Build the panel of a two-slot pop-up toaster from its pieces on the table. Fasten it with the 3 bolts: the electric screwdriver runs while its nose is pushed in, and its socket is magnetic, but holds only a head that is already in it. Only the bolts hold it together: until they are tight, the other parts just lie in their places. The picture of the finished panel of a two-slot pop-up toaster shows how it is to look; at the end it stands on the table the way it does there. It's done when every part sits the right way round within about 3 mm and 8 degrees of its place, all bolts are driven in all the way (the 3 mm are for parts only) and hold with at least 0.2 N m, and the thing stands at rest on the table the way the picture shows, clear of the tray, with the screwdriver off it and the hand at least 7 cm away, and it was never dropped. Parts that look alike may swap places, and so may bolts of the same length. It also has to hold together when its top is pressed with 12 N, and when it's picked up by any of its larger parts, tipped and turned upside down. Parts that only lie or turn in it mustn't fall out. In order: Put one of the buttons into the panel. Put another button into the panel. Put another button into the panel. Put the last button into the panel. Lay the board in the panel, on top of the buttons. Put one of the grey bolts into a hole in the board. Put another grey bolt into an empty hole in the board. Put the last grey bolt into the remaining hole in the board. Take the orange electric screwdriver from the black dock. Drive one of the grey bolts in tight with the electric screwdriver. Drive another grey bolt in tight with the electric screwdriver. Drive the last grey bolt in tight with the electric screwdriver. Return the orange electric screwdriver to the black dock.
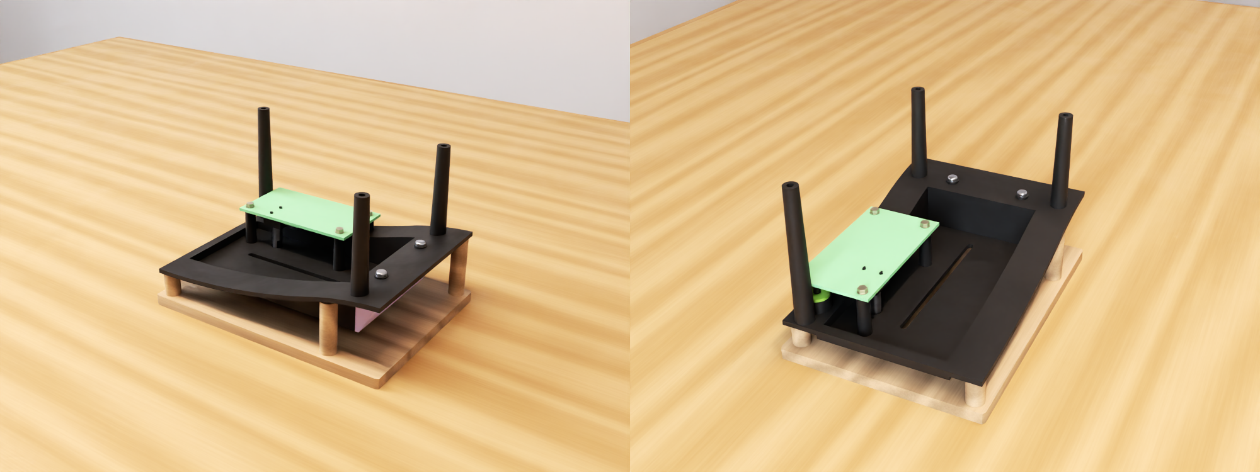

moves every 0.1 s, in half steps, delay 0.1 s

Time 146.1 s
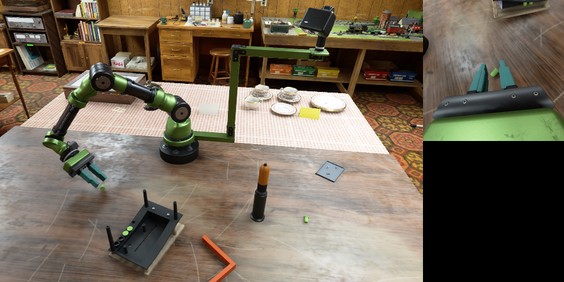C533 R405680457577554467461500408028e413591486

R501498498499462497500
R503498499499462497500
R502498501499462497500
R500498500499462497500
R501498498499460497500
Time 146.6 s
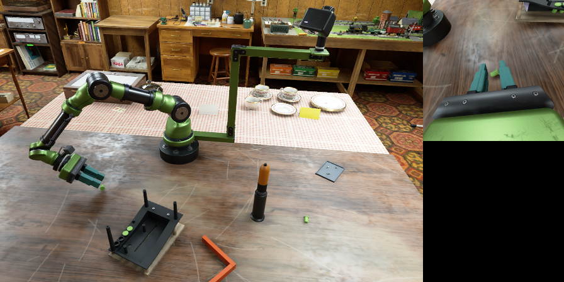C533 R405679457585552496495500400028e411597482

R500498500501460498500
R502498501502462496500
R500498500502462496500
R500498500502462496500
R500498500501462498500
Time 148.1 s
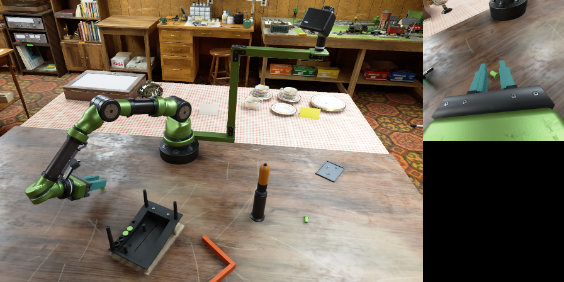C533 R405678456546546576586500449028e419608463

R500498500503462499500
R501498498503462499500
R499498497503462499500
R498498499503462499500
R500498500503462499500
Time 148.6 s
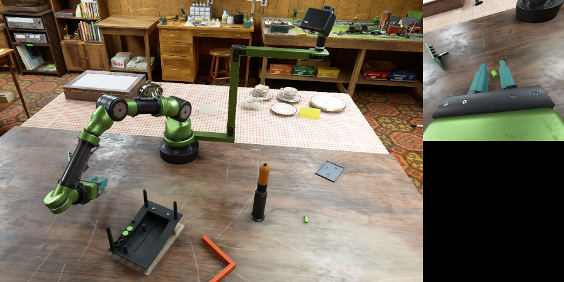C533 R405678456516543589598500482028e427605458

R502500501503462499500
R500500500502462501500
R498502499502464501500
R498504499502472501500e510490498
R500510500502484501500
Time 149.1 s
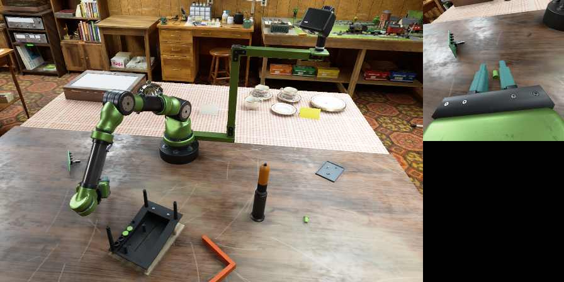C533 R405678456485541590599500516028e433599456

R499512502
R500510500
hold
hold
hold
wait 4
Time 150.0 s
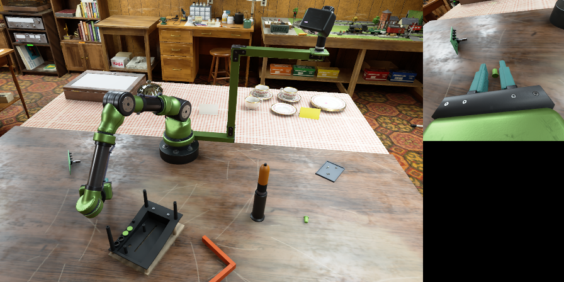C533 R405680456481540589598500521028e433600456

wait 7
R501504498
R500508500
R500510500
R500510500
R501510498
R502512501
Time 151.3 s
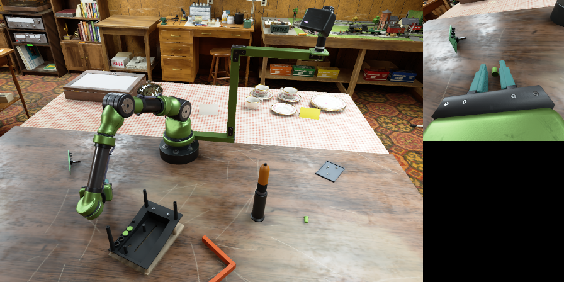C533 R405682456481540589598500521028e433601455

R502512501
R500510500
R498506499500498500500
hold
hold
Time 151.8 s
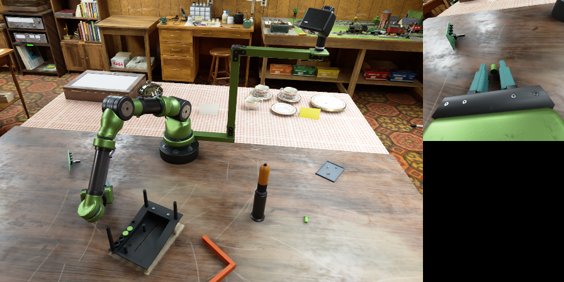C533 R405684456481540589598500521028e433603455

R500500500500500500497
R500500500500500500496
R500500500500500500508
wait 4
R500500500500500500497
hold
hold
R500500500500500500508
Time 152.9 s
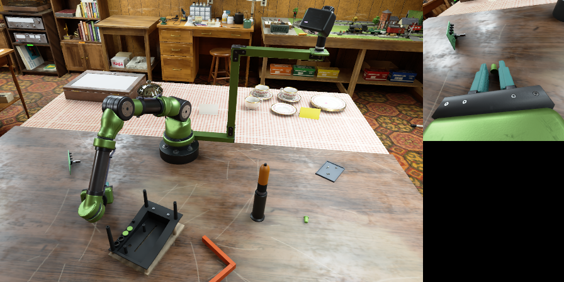C533 R405684456480540589598500522026e433603454

hold
R500500500500500500497
hold
hold
hold
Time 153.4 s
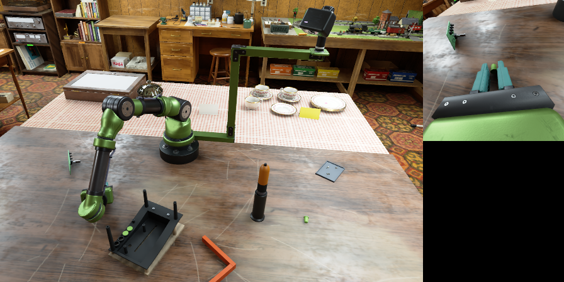C533 R405684456480540589598500522020e433603454

R500500500500500500497
hold
R500500500500500500497
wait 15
R500498500
R500492500
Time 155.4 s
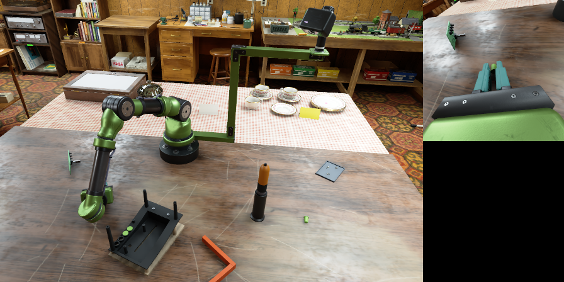C533 R405684456480540589598500522016e433603454

R502486496498502499500
R509480482490508497500
R515478465479512496500
R522482453473516495500
R526486448469520495500e489480521
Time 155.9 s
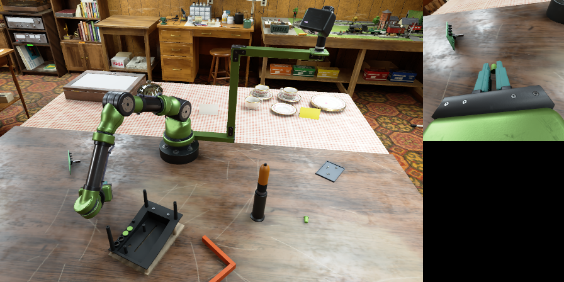C533 R407680453485547587599500517016e433599456

R528488449468522497500
R528486449467520499500
R528488449466520501500
R525490450466520501500
R524492449468520502500
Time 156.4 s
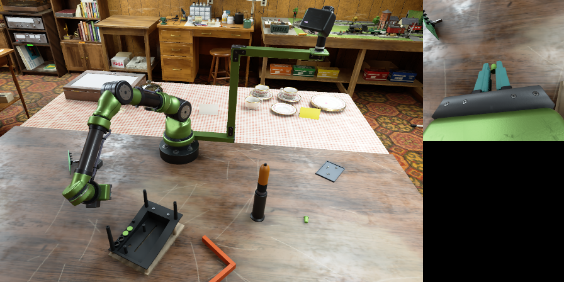C533 R414677439501571570600500499016e431593462

R524492447467520503500
R524492447466520505500e493480523
R523490446468520506500
R523490446468520506500
R523492446467520508500
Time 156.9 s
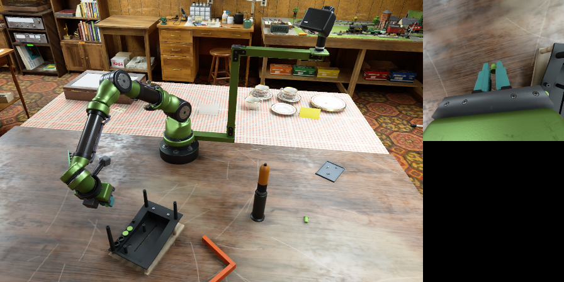C533 R421674425509589545598500480016e430588468

R524494447469520509500
R525494450470520511500
R525492450470520511500
R524490449469520513500
R524490447469520513500
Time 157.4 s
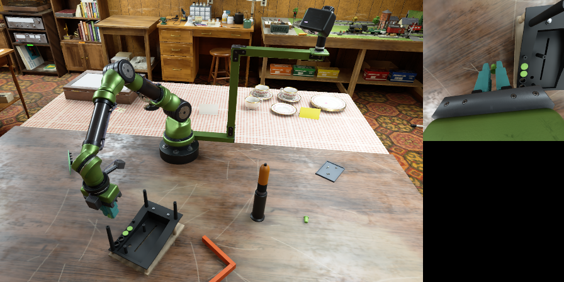C533 R428673411506599516593500462016e432582472

R524490447470520514500
R524492447471520517500e524484501
R524494447471520517500
R524498452473518518500
R522504462478516516500
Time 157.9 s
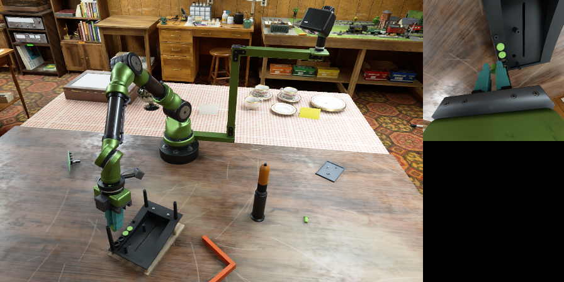C533 R434671399494599491585501447016e439577473

R514510478487510509500
R504514493
R500510500
hold
hold
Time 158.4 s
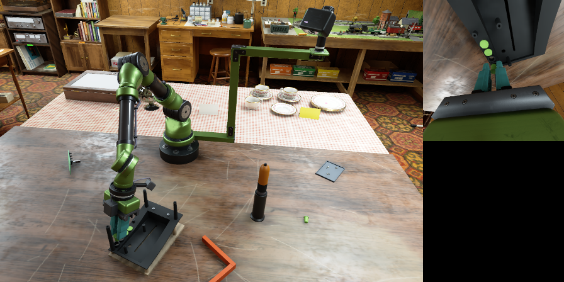C533 R437673392483596479579500439016e444576470

R500500500
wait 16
R498502499
R497502496
R496504494
R496506494
R498506495
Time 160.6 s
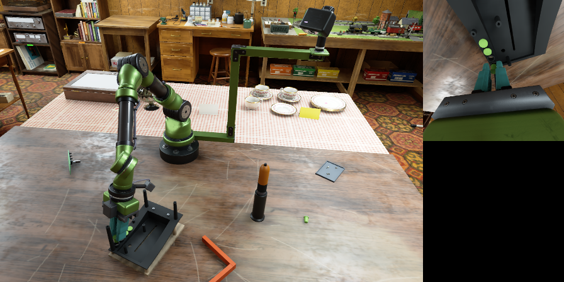C533 R437673391484596479580500439016e444577470

R500508496
R501510498
R500512500
R500510500
R500508500500500500505
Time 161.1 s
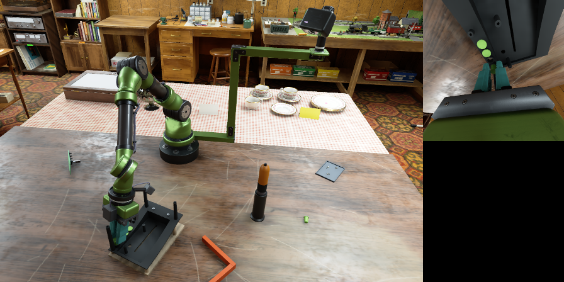C533 R437676390484596479579500439016e443578468

R500506500
hold
hold
hold
hold
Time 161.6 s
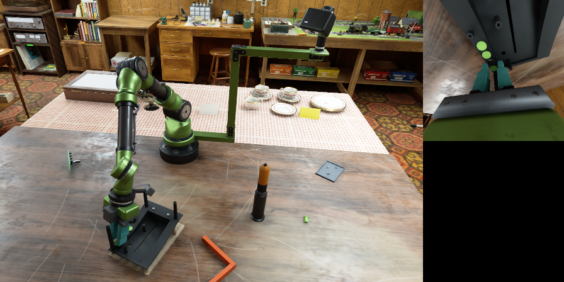C533 R437677390483596479579500439021e443579468

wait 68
R500498500
R500492500
R503482504
R509468513
R520454519501498498507
R536440509501494498500
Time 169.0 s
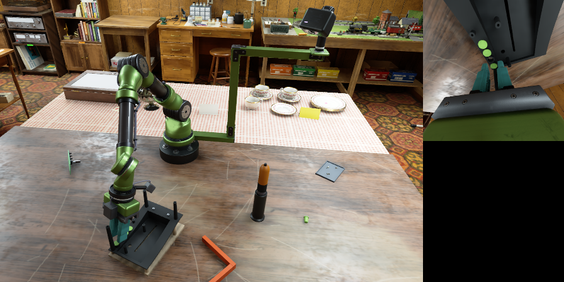C533 R438673392483596479579500439021e444576470

R553434493503492499500
R574444482504488497500
R589460475504486496500
R594468474506486496500e523508476
R599474474505486498500
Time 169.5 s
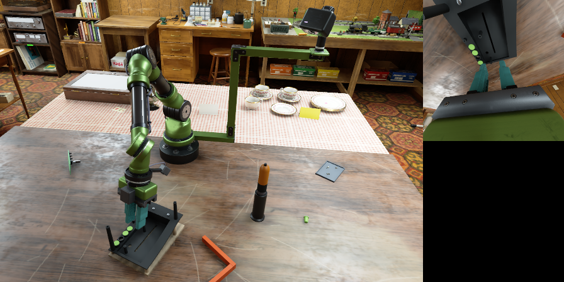C533 R454658390488597480585500447028e451572472

R597480477504486497500
R597482482504488497500
R598484487505488498500
R602486493505488498500
R604486499504490497500e535516475
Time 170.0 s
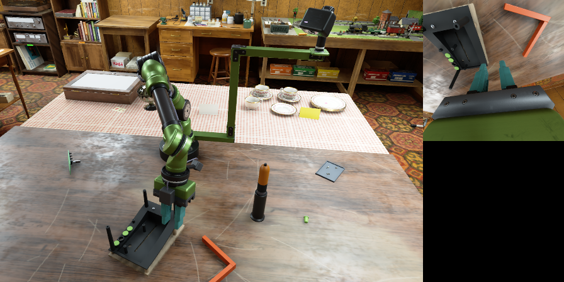C533 R480653385492598483590500457028e460575465

R603486501504490497500
R602490507504490497500
R604494512505492498500
R602496516505494498500
R600498519505494498500
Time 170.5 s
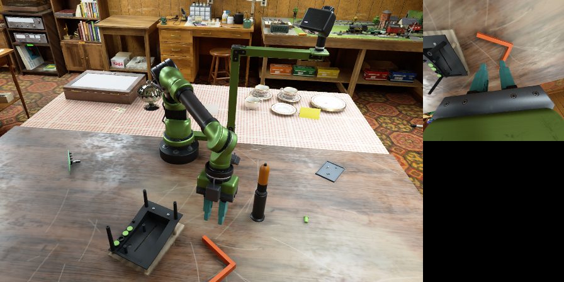C533 R508649386495599487594501466028e471579460

R599502521504492497500
R600508524504494497500
R596508527505494498500
R592508531505496498500
R592512535505496498500e547526492
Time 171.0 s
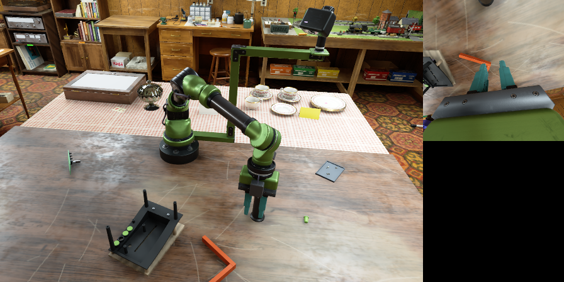C533 R534650393497600491596501471028e486584457

R594516541504496497500
R592516544504496497500
R589516550505498498500
R584524551505498498500
R583534553504498497500
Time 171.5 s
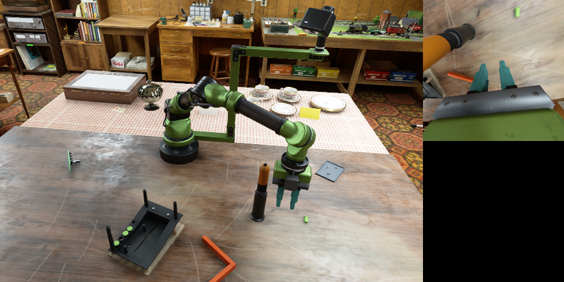C533 R559654405498600496597501474028e500591457

R581544552504498497500
R577552552505500498500
R564564550
R550574543503500499500
R531580531
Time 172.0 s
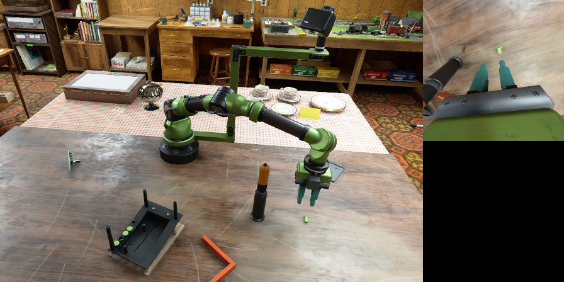C533 R579667419499600500597501475028e514600459

R518572518501500498500
R507548508e499522488
R503524504
R499508497
R498502499
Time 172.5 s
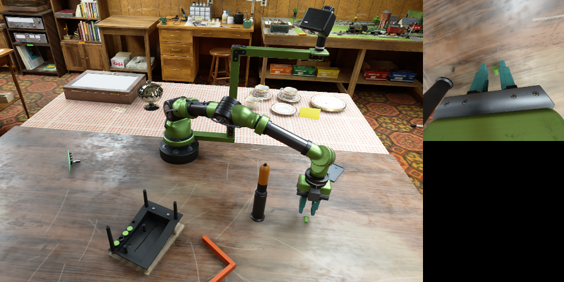C533 R584682424499600501597501475028e517607458

hold
hold
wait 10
R500502500
R501504498
R503506499
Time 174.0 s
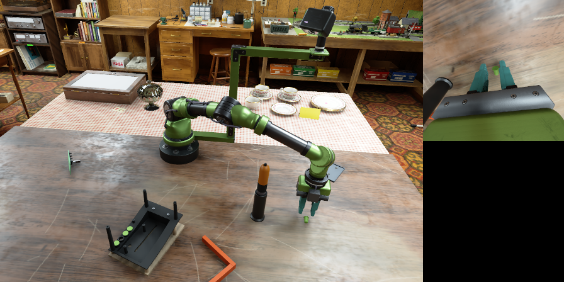C533 R583682424499600501597501475028e516607458

R503508499
R501510498
R500512500
R500510500
R500510500
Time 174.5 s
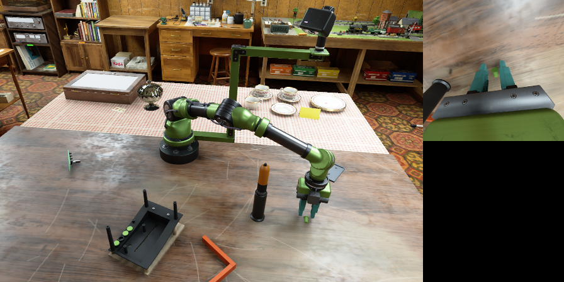C533 R584685423499600501597501475028e517608457

R500508500501502498500
R500508500
R500504500500500500500
hold
hold
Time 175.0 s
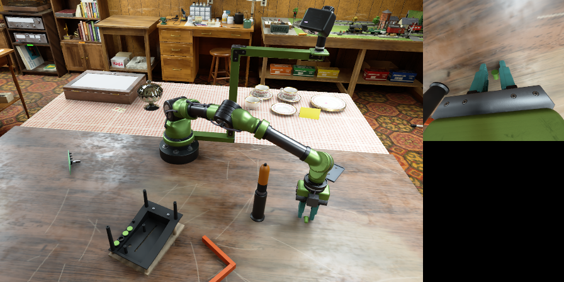C533 R584687423500600501597500474028e517609457

R500500500500500500497
R500500500500500500496
R500500500500500500508
hold
R500500500500500500497
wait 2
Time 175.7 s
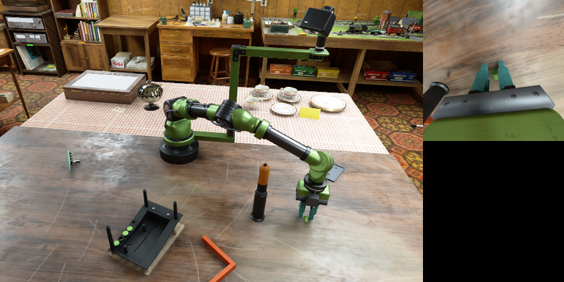C533 R584687423500600501597500474026e517609457

hold
R500500500500500500497
hold
R500500500500500500497
hold
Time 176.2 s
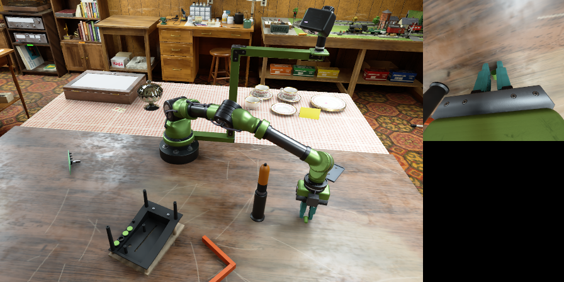C533 R584687423500600501597500474018e517609457

hold
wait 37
R500496500
R500490500
R492470494503504499500
R480448483505508498500
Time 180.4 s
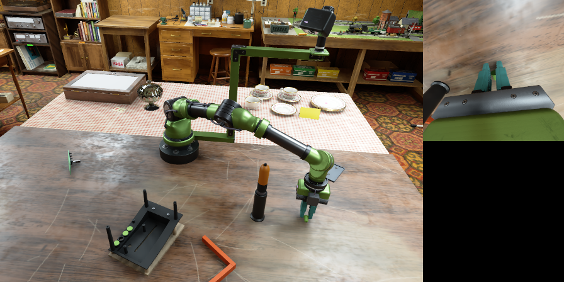C533 R584685424500600501597500474016e517609457

R463438468511514496500
R447444455516518495500
R433450446520522492500
R428452448522526491500
R424458450522526491500
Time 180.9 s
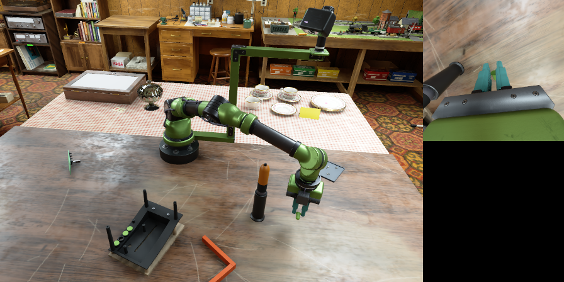C533 R571670413506599514591500459016e508604453

R421464453521526490500
R417466456520526488500
R415466455520528488500
R414470457520528488500
R415476459519528485500e432512479
